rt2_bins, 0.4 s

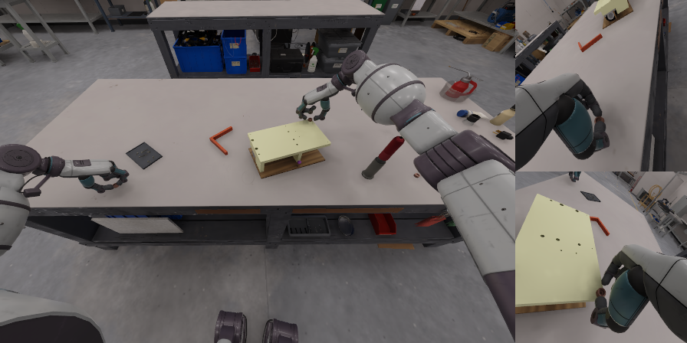R 905 -136 98, 0 -1 -100, 4 100 -1, 14, tips 25 34 133, 26 82 135, 8 55 93. L 488 612 15, 0 0 -100, -75 66 0, 3, tips 24 -41 133, 27 -74 135, 9 -56 78. Base. Head 8 54. Camera 216 10 598, 58 8 -81, 14 -99 0

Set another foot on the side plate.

0 128 126 140 128 128 126 223 128 128 128 128 128 128 128 128 128 129 125 141 128 128 128 255 128 128 128 128 128 128 128 128 128 128 128 128 128 128
